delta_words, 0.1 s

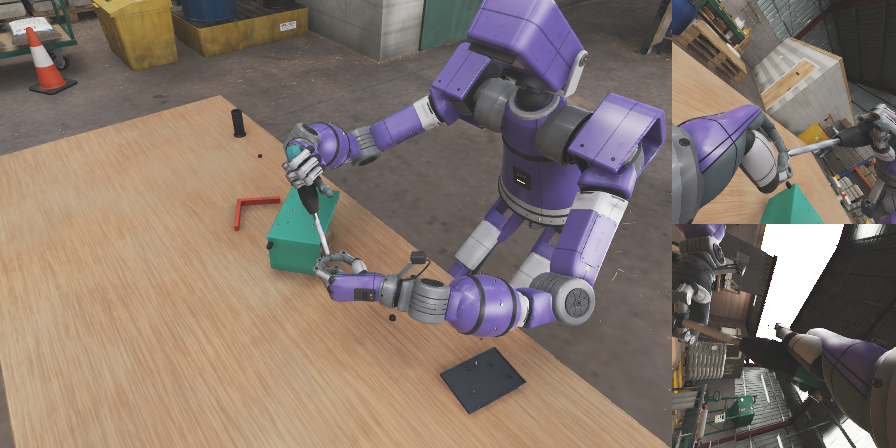R -94 484 670, -49 8 -87, 71 -54 -45, 0, tips 65 96 78, 21 37 86, 4 31 77, -11 23 57. L -23 628 637, -52 5 85, 85 0 52, 0, tips 18 -39 106, 19 -51 108, 7 -45 63, -11 -43 55. Base. Camera 845, 0 65 76, 100 0 0

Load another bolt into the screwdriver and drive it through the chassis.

R right 1 up 1 near 1 tipaway 0t500499502i500500492m500501491r500504493 L right 0t501495497i501505497m500500500r500500500 B500500500
